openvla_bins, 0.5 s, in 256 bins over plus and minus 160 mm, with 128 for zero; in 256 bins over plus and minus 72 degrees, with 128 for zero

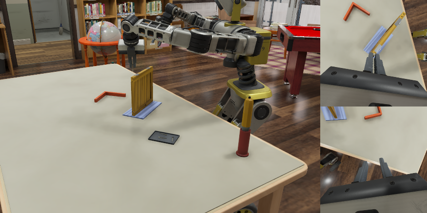R -23 -382 1778, -42 86 29, -85 -48 20, 34. L -125 -192 1359, -2 69 73, 100 0 3, 6. Base. Camera 613, 0 -92 -39

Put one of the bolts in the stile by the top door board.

128 128 128 128 128 128 78 127 134 131 128 128 128 0 128 128 128
